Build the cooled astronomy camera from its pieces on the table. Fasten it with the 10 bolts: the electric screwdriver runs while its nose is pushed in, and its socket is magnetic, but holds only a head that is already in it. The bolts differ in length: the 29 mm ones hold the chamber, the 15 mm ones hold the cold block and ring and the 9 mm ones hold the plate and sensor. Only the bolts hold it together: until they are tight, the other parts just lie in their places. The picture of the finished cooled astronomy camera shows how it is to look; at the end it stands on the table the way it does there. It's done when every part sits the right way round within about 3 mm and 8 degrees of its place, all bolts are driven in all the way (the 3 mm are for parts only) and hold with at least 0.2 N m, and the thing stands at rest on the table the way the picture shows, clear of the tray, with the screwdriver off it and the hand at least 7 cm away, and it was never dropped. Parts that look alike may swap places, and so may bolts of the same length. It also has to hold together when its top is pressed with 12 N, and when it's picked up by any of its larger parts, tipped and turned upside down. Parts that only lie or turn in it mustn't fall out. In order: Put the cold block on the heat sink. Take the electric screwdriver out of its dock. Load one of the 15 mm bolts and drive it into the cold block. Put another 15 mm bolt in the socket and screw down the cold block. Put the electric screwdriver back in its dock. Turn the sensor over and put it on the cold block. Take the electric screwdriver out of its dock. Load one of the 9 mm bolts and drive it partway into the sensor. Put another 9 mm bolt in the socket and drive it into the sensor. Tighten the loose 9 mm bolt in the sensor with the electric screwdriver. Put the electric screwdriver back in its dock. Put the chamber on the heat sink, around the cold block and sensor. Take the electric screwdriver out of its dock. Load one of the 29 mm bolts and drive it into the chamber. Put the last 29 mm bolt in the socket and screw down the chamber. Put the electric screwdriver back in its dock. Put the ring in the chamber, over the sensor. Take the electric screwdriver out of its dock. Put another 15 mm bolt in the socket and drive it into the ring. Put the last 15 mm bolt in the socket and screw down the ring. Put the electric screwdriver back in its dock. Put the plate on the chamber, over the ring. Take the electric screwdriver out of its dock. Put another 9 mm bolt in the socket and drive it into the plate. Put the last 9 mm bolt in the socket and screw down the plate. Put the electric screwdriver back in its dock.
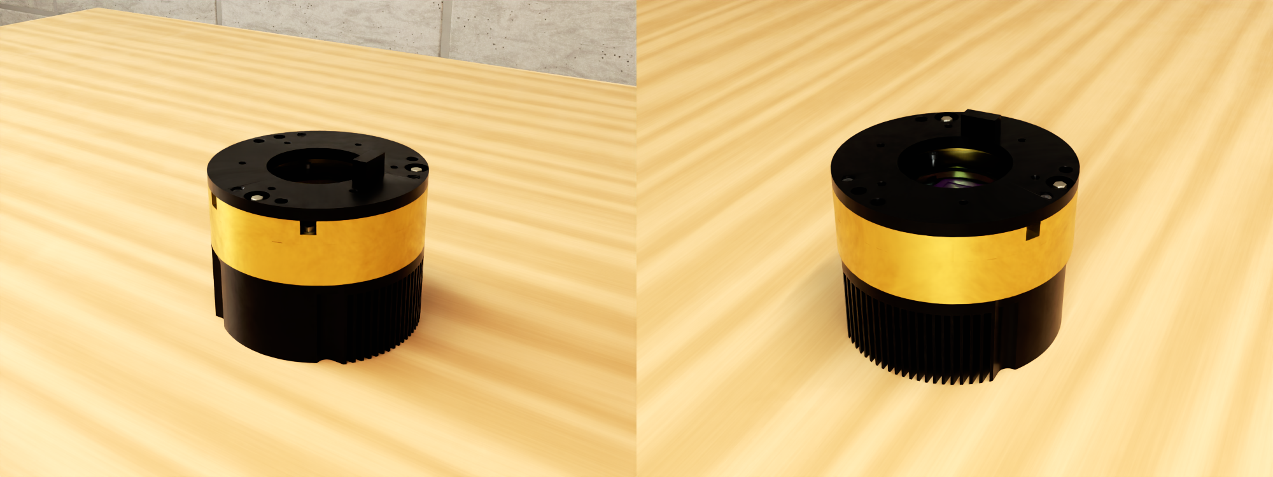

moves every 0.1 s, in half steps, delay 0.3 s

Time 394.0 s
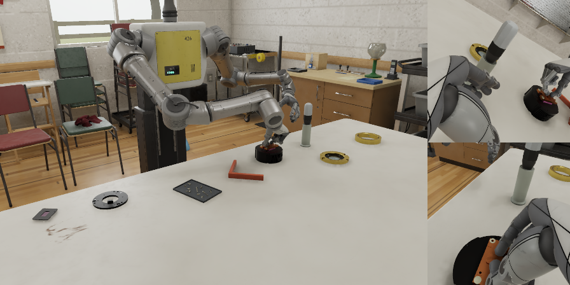C520 R555634595472589535579502561001t518539623i519563624m507549568r489547561e463586555 L579619666433543439430490570104t509510633i525388635m506387635r489387631e520590758

hold
hold
hold
hold
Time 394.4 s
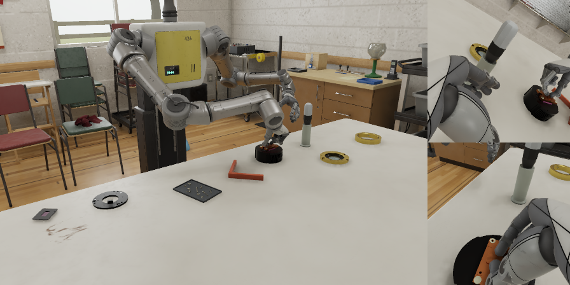C520 R555634595471589535580502561001t518539623i519563624m507549568r489547561e463585555 L579619666433543439430489570104t509510633i525388635m506387635r489387631e520590758

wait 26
R498496502500500498500
R496496501501502496500
hold
R496498499
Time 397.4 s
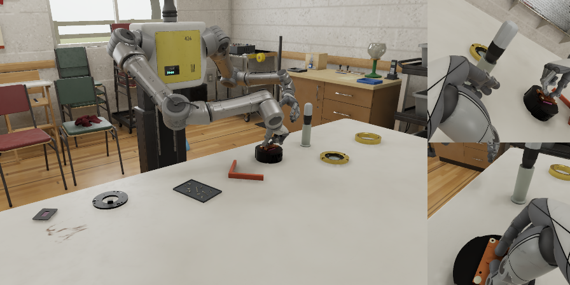C520 R555634595472589535580502561001t518539623i519563624m507549568r489547561e463586555 L579619666433543439430489570104t509510633i525388635m506387635r489387631e520590758

R498500500t502513495
hold
hold
hold
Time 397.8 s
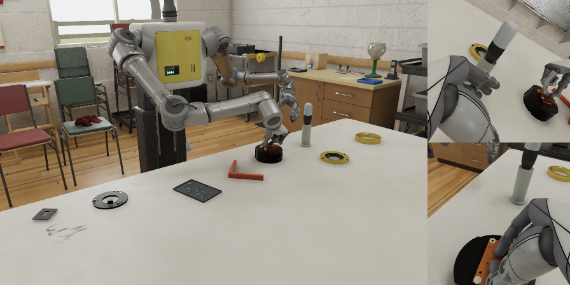C520 R554634595473590535580501560001t518539623i519563624m507549568r489547561e462586554 L579619666433543439430490570104t509510633i525388635m506387635r489387631e520590758

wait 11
Rt502513495
Rt502513495
Rt502513495
Rt502513495
Rt502513495
hold
hold
hold
hold
hold
hold
Rt502513494
Rt502513494
Rt502513494
Rt502513495
Rt502513495
Rt502513495
Rt502513495
Rt502513494
Rt502513494
Rt501509497i502491496
Rt500503499i500497499
Rt500499500i500501500
hold
Rt500498500i500502500m500500501r500500501
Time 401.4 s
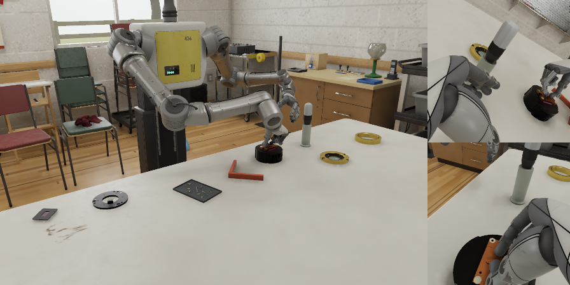C520 R555634595473590535580501560001t518538623i519564624m507549568r489547561e462586554 L579619666433543439430490570104t509510633i525388635m506387635r489387631e520590758

Rt500497500i500503500m500499503r500499503
R498500502t499494500i499506500m500498507r500498505
Rt499495499i499504499m500498508r500499506
Rm500499508r500499506
Rr500499505
hold
Rm499501502r500499502
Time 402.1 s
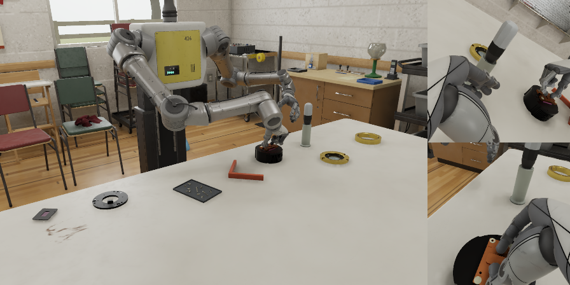C520 R555634595473590535580501560007t517534623i518568624m507547574r489545566e462586555 L579619666433543439430490570104t509510633i525388635m506387635r489387631e520590758

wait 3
R498496500
R496492499
R496484501
R498476502
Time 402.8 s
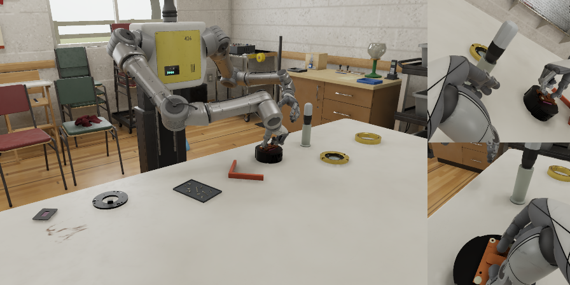C520 R555634595473590535580501560009t517532622i518569623m506547580r489543571e462586555 L579619666433543439430490570104t509510633i525388635m506387635r489387631e520590758

R498466502
R498462502
R498466500
R500476500
